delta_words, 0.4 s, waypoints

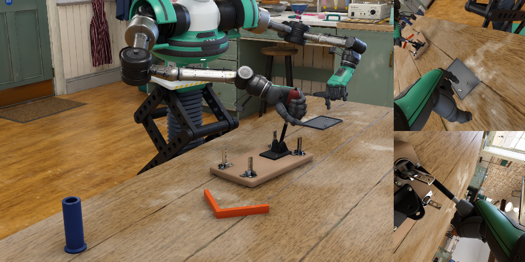R 305 462 1504, 43 46 -77, 84 11 54, 0, tips 35 63 103, 20 37 70, 5 35 70, -9 30 67, -21 29 65. L 527 525 1964, 15 98 10, 80 -18 57, 51, tips 15 -2 125, 15 -92 125, 6 -43 74, -10 -41 66, -21 -39 60. Base. Camera 594, 0 31 95, 100 1 0

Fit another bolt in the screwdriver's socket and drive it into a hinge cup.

R right 1 up 15 near 10 tipnear 1 ccw 1 tipleft 1t499502499i500507486m500507487r499509483l500511483 L right 0 open 1t500500500i500500500m500500500r500500499l500500500 B500500500
